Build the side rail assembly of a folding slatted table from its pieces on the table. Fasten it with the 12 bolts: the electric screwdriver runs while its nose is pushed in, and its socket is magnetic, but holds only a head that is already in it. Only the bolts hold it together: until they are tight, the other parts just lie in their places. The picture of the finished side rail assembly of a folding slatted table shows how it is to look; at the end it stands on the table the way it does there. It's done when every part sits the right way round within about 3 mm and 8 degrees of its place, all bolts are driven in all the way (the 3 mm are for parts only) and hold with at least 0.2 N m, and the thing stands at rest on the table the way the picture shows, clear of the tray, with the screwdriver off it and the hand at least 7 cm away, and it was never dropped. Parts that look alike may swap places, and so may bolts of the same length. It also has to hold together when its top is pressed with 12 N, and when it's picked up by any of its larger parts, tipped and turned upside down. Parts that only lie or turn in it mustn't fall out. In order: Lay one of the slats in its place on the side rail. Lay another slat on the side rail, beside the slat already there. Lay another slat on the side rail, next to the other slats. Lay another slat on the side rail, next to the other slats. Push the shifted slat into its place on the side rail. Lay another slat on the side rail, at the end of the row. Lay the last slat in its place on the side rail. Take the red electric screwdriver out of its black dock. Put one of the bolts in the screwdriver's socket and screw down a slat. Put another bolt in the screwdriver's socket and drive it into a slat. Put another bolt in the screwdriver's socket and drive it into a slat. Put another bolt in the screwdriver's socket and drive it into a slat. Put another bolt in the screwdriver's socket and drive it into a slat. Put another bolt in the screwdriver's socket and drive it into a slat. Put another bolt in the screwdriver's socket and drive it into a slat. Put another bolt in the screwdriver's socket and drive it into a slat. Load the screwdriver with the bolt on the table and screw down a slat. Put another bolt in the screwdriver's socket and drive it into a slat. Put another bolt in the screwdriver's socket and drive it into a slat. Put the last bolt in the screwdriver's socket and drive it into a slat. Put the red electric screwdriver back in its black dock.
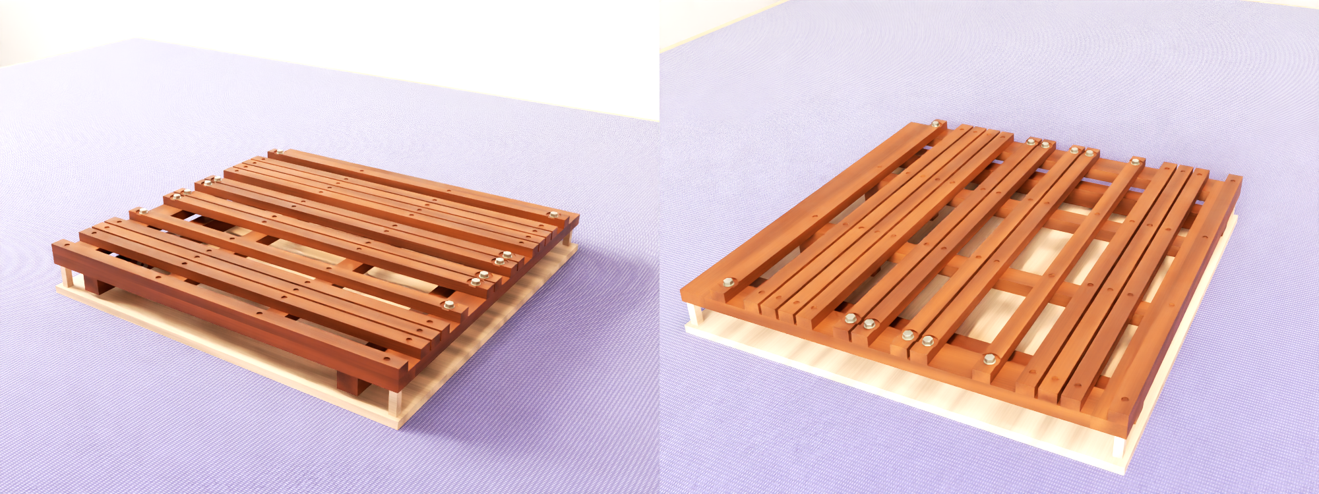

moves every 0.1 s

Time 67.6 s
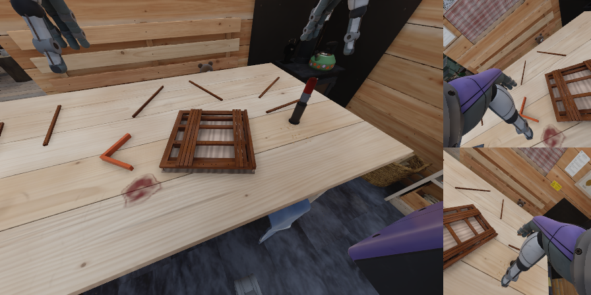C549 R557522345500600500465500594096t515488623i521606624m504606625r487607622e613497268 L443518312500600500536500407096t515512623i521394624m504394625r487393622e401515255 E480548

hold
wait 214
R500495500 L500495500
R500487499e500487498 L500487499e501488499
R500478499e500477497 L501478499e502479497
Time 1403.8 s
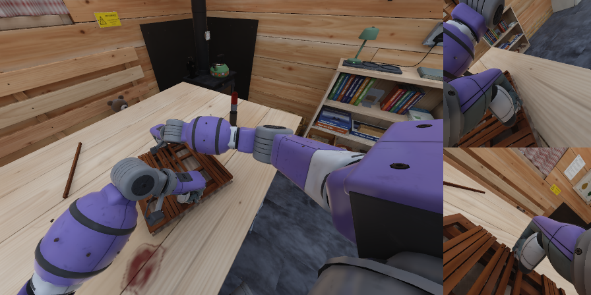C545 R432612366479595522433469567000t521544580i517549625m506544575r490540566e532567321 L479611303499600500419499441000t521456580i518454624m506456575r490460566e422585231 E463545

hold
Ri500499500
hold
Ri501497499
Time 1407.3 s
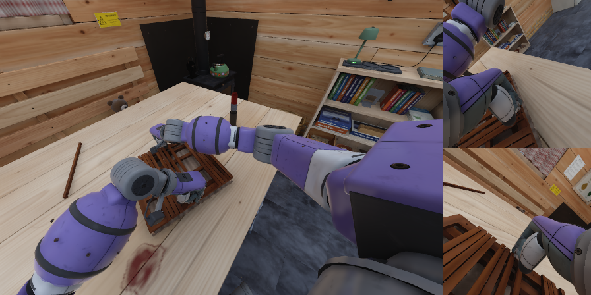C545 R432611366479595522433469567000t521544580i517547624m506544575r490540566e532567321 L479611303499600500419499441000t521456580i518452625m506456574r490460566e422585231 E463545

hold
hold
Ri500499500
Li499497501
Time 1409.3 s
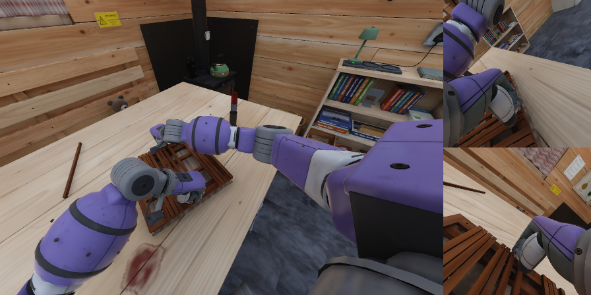C545 R432611366479595522433469567000t521544580i517548624m506544575r490540566e532567321 L479611303499600500419499441000t521456580i517452624m506456574r490460566e422585231 E463545

Li499497501
hold
Li500501500
hold
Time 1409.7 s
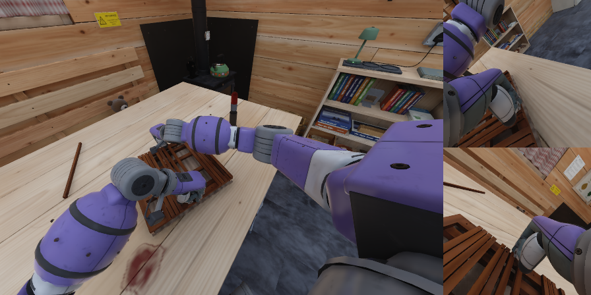C545 R432611366479595522433469567000t521544580i517548624m506544575r490540566e532567321 L479611303499600500419499441000t521456580i517450625m506456574r490460566e422585231 E463545

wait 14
Ri500498499
hold
Ri500497499
Ri500501500 Li500499500
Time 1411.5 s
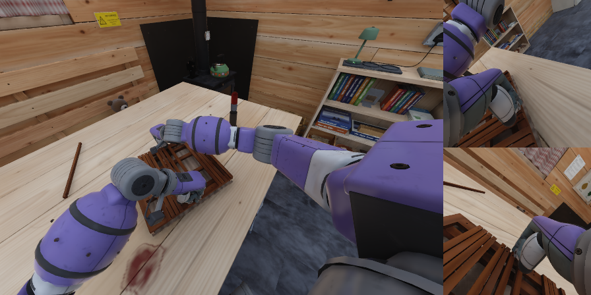C545 R432612366479595522433469567000t521544580i517548625m506544575r490540566e532567321 L479611303499600500419499441000t521456580i517452624m506456574r490460566e422585231 E463545

Ri500499500
Ri501497499 Li500499500
Ri500499500 Li499498501
Ri500498499 Li500500501
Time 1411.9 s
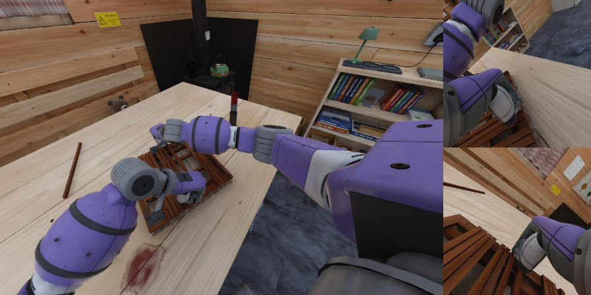C545 R432611366478595522433469567000t521544580i517547624m506544575r490540566e532567321 L479611303499600500419499441000t521456580i517450625m506456574r490460566e422585231 E463545

Ri500501500 Li500501500
hold
hold
hold
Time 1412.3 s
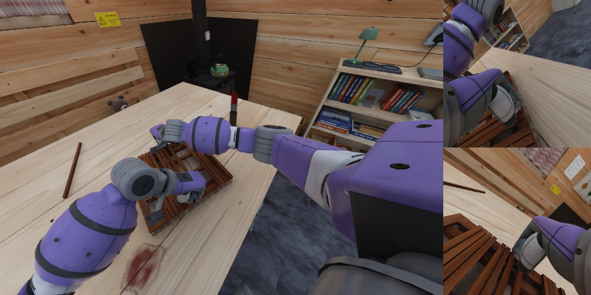C545 R432612366479595522433470567000t521544580i518548624m506544575r490540566e532567321 L479611303499600500419499441000t521456580i517452625m506456574r490460566e422585231 E463545

Ri499503501
hold
Ri499503501
Ri500497499
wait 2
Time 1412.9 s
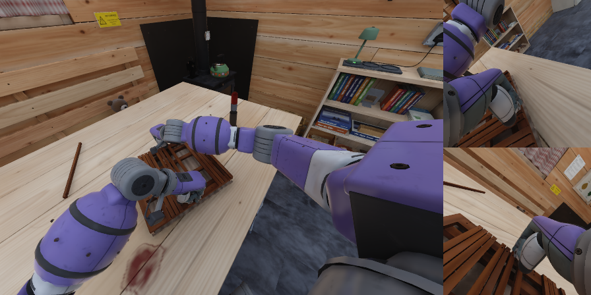C545 R432611366479595522433469567000t521544580i517549625m506544575r490540566e532567321 L479611303499600500419499441000t521456580i517452625m506456574r490460566e422585231 E463545

hold
Ri500498500
hold
hold
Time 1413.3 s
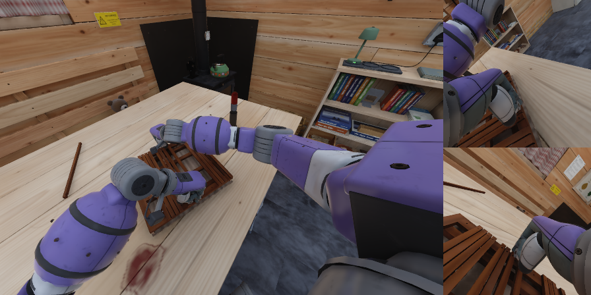C545 R432611366478595522433469567000t521544580i517547624m506544575r490540566e532567321 L479611303499600500419499441000t521456580i517452625m506456574r490460566e422585231 E463545

Ri500499500
hold
Ri500502501
hold
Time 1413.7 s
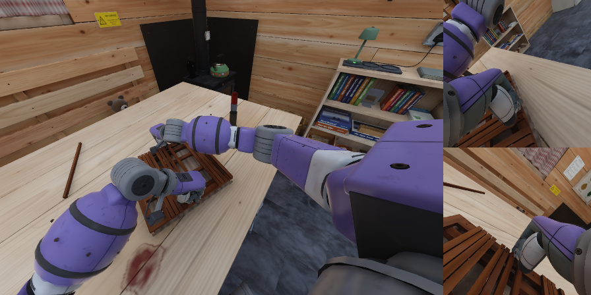C545 R432611366478595522433469567000t521544580i517548625m506544575r490540566e532567321 L479611303499600500419499441000t521456580i517452625m506456574r490460566e422585231 E463545

hold
hold
hold
hold
Ri499500500
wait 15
Ri500499500
Li500499500
hold
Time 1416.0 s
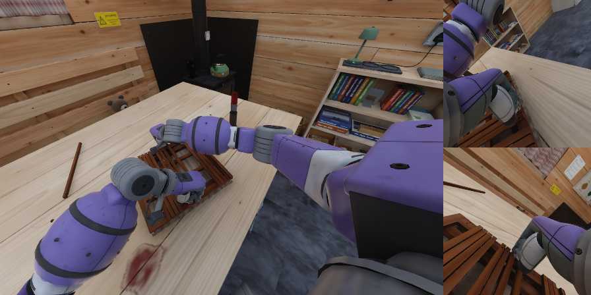C545 R432612366479595522433469567000t521544580i517548625m506544575r490540566e532567321 L479611303499600500419499441000t521456580i517453624m506456574r490460566e422585231 E463545

hold
Li500498501
hold
hold
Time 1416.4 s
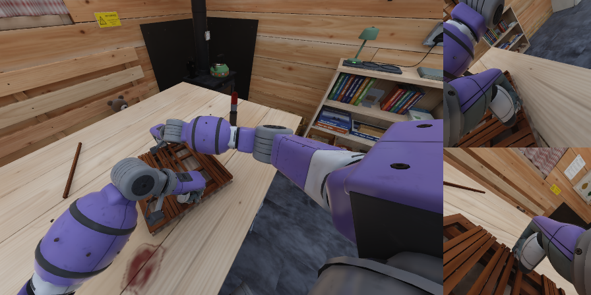C545 R432612366479595522433470567000t521544580i517548625m506544575r490540566e532567321 L479611303499600500419499441000t521456580i518453624m506456575r490460566e422585231 E463545

hold
hold
hold
hold
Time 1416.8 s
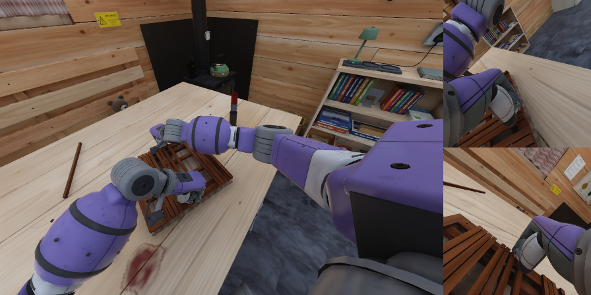C545 R432612366479595522433470567000t521544580i517548625m506544575r490540566e532567321 L479611303499600500419499441000t521456580i518452625m506456574r490460566e422585231 E463545

hold
hold
Li499500500
hold
hold
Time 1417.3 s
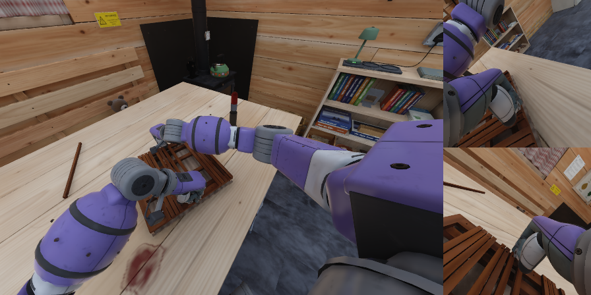C545 R432612366479595522433470567000t521544580i517548625m506544575r490540566e532567321 L479611303499600500419499441000t521456580i517452625m506456574r490460566e422585231 E463545

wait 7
Ri500498499
hold
Ri501497499
Ri500501500
Ri500501500 Li500499500
Ri500499500
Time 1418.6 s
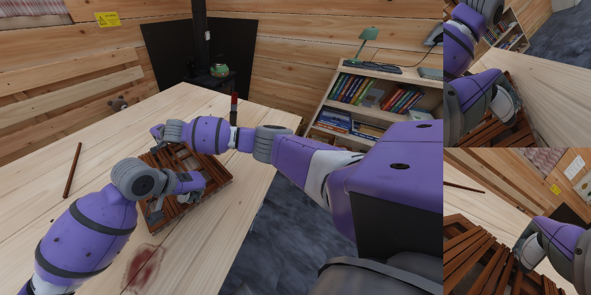C545 R432611366479595522433469567000t521544580i517549624m506544575r490540566e532567321 L479611303499600500419499441000t521456580i517453624m506456574r490460566e422585231 E463545

Li500499500
Li500498501
Ri500499500
hold
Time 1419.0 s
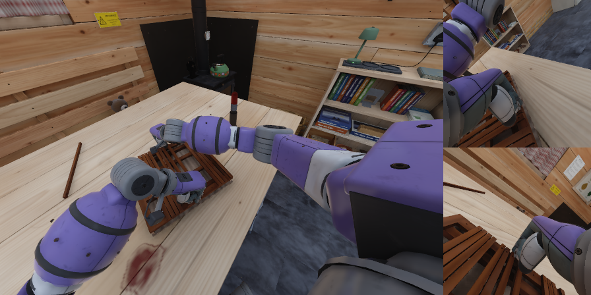C545 R432611366479595522433469567000t521544580i517548625m506544575r490540566e532567321 L479611303499600500419499441000t521456580i518453624m506456575r490460566e422585231 E463545

hold
hold
hold
hold
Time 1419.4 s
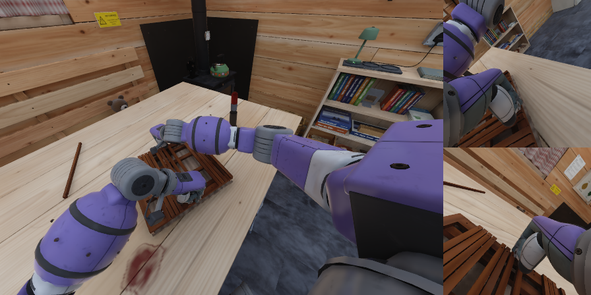C545 R432611366479595522433469567000t521544580i517547624m506544575r490540566e532567321 L479611303499600500419499441000t521456580i518452625m506456574r490460566e422585231 E463545

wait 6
Ri500502500
hold
hold
Ri499503501
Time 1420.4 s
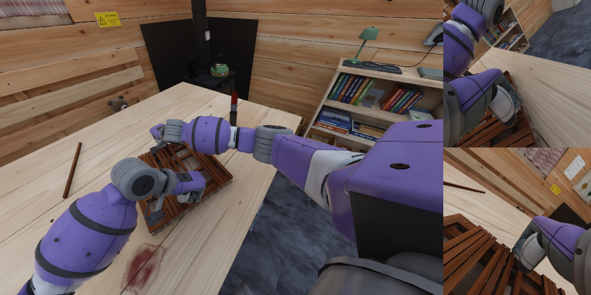C545 R432612366479595522433469567000t521544580i518547624m506544575r490540566e532567321 L479611303499600500419499441000t521456580i518452625m506456574r490460566e422585231 E463545

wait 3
Ri500499500
hold
hold
Ri500499500
Ri500498500
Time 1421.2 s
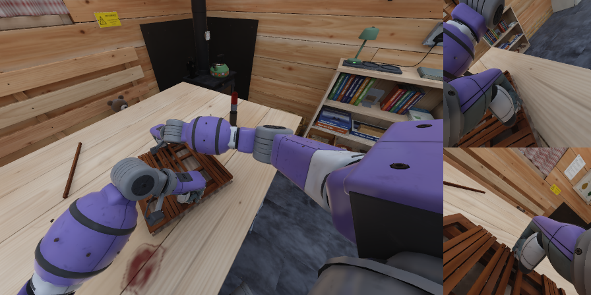C545 R432612366479595522433470567000t521544580i517549625m506544575r490540566e532567321 L479611303499600500419499441000t521456580i518452625m506456574r490460566e422585231 E463545

Li499500500
hold
hold
Ri500501501
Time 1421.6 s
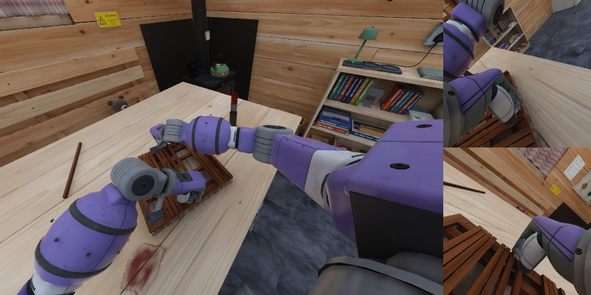C545 R432611366479595522433469567000t521544580i517548624m506544575r490540566e532567321 L479611303499600500419499441000t521456580i517452624m506456574r490460566e422585231 E463545

hold
R499501501 L501500499
Ri500498499 L502500498
R499501502 L502501498
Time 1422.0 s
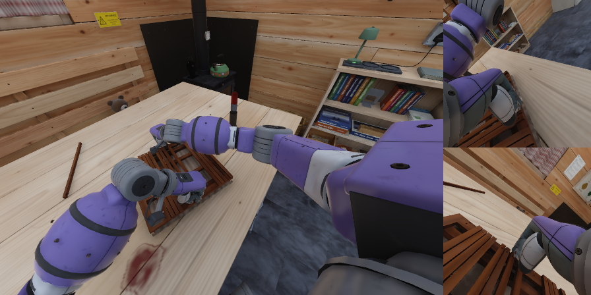C545 R432612366479595522433469567000t521544580i517548624m506544575r490540566e532567321 L479611303499600500419499441000t521456580i517452624m506456574r490460566e422585230 E463545

R500501503i500501500 L502501498
R502503504
hold
R502502502
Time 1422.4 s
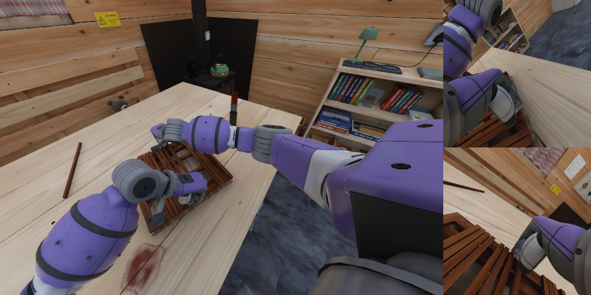C545 R432612368479595522433470567000t521544580i518545623m506544575r490540566e532567321 L480611302499600500419499441000t521456580i517452624m506456574r490460566e423585230 E463545

hold
hold
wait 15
R501499499 L500501501
L500501502
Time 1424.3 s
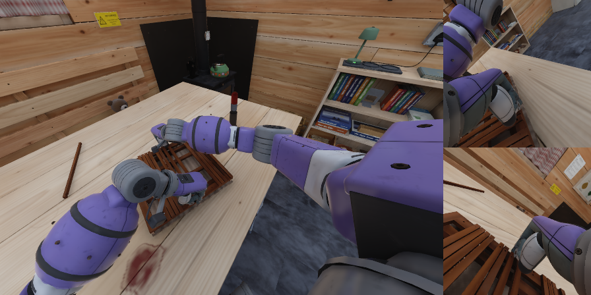C545 R433612368479595522433469567000t521544580i518544623m506544575r490540566e532567321 L480611302499600500419499441000t521456580i517452625m506456574r490460566e423585230 E463545

R502500499i500502501 L500500502
Ri499503501 L499500501
R501501499i499503501 L498500501
R501501498
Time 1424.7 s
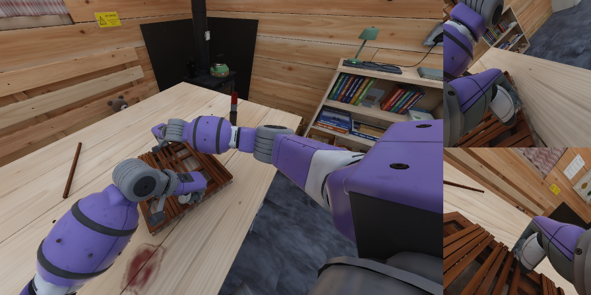C545 R433612367479595522433469567000t521544580i517546624m506544575r490540566e533567321 L479611303499600500419499442000t521456580i517452624m506456574r490460566e423585231 E463545

L499500502
R501501499
hold
hold
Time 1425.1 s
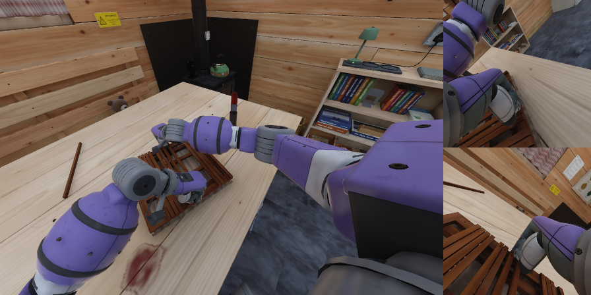C545 R433612367478595522433469567000t521544580i517547624m506544575r490540566e533567321 L479611303499600500419499441000t521456580i517452624m506456574r490460566e423585231 E463545

hold
hold
hold
hold
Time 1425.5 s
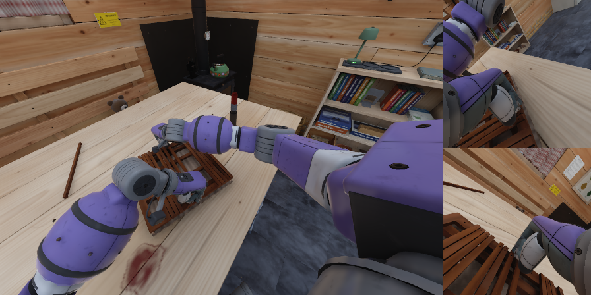C545 R433611367478595522433469567000t521544580i517547624m506544575r490540566e533567321 L479611303499600500419499441000t521456580i517452624m506456574r490460566e423585231 E463545

hold
hold
hold
hold
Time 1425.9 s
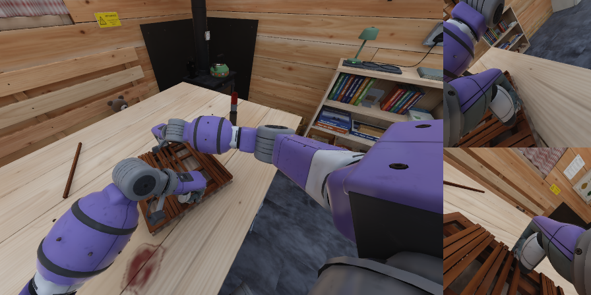C545 R433612367478595522433469567000t521544580i517548624m506544575r490540566e533567321 L479611303499600500419499441000t521456580i517452624m506456574r490460566e423585231 E463545

hold
hold
hold
hold
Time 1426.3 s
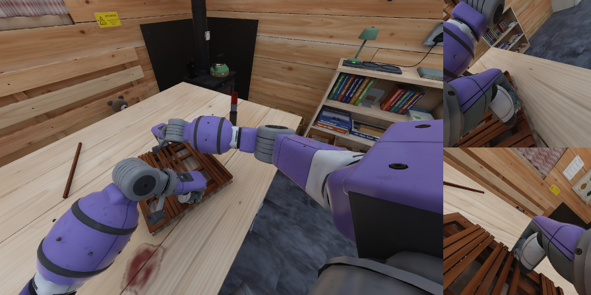C545 R433611367478595522433469567000t521544580i517547624m506544575r490540566e533567321 L479611303499600500419499441000t521456580i517452624m506456574r490460566e423585231 E463545

hold
hold
hold
hold
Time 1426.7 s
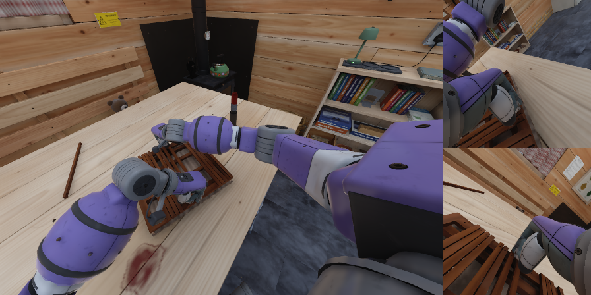C545 R434611367478595522433469567000t521544580i517547624m506544575r490540566e533567321 L479611303499600500419499441000t521456580i517452624m506456574r490460566e423585231 E463545

hold
hold
hold
hold
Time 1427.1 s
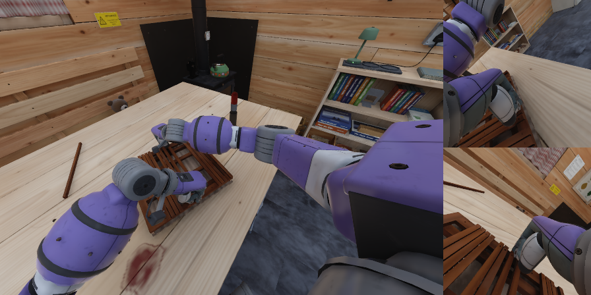C545 R433611367478595522433469567000t521544580i517548624m506544575r490540566e533567321 L479611303499600500419499441000t521456580i517452624m506456574r490460566e423585231 E463545

hold
hold
hold
hold
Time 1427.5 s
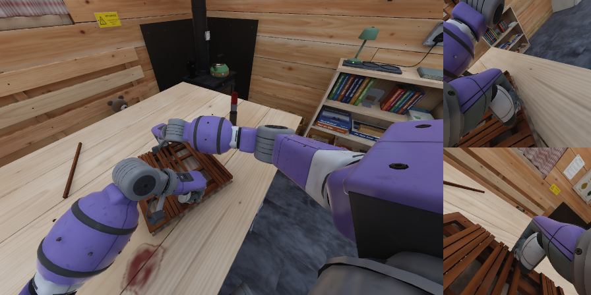C545 R433612367479595522433469567000t521544580i517548625m506544575r490540566e533567321 L479611303499600500419499441000t521456580i517452624m506456574r490460566e423585231 E463545

hold
hold
hold
Li500499500
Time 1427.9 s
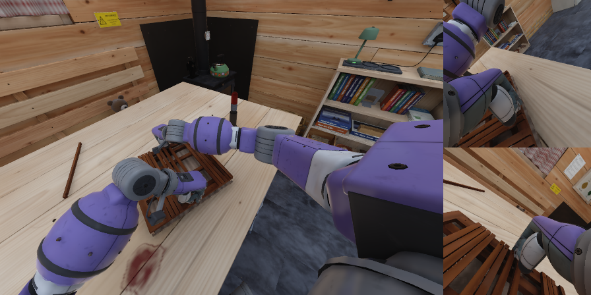C545 R434612367479595522433470567000t521544580i517549625m506544575r490540566e533567321 L479611303499600500419499441000t521456580i517453624m506456574r490460566e423585231 E463545

hold
hold
hold
Li500498501
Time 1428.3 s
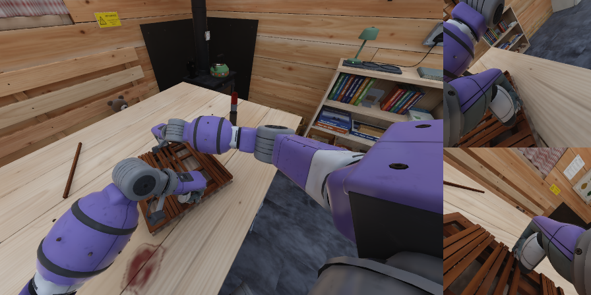C545 R433612367478595522433469567000t521544580i517548625m506544575r490540566e533567321 L479611303499600500419499441000t521456580i518455624m506456575r490460566e423585231 E463545

Li499497501
hold
hold
hold
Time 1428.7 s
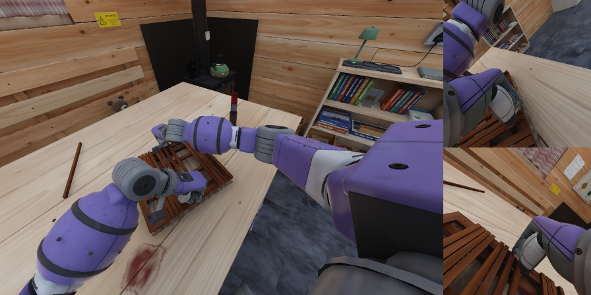C545 R433612367478595522433469567000t521544580i517548625m506544575r490540566e533567321 L479611303499600500419499441000t521456580i517453624m506456574r490460566e423585231 E463545

hold
hold
hold
hold
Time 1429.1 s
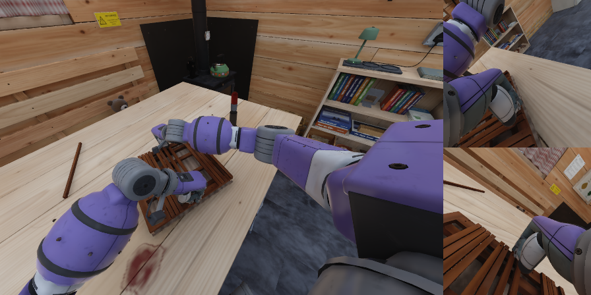C545 R434612367479595522433470567000t521544580i517548625m506544575r490540566e533567321 L479611303499600500419499441000t521456580i517453624m506456574r490460566e423585231 E463545

hold
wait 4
Li500498501
hold
Li500497501
